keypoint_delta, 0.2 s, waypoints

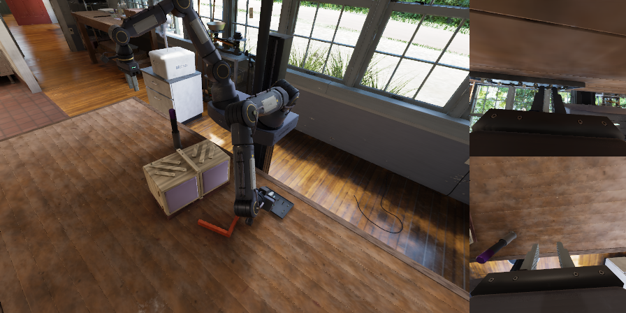R -473 434 993, 0 100 0, -76 0 65, 36. L 181 707 583, 51 50 70, -81 0 59, 13. Base. Camera 725, 3 65 76, 100 -5 0

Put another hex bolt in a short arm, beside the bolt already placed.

R500500500 L500501500500500500500500500 B500500500
